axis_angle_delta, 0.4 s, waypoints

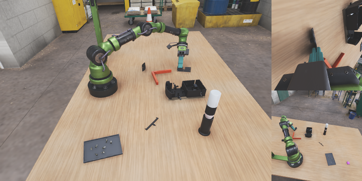R 480 204 28, -10 -59 -80, -14 -79 60, 3. Camera 260 -793 579, -7 80 -60, 100 5 -5

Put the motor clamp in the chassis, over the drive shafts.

position: 0.1 -0.2 1.6; rotation: 1.00 -0.09 0.00 1.8; gripper: 0.0
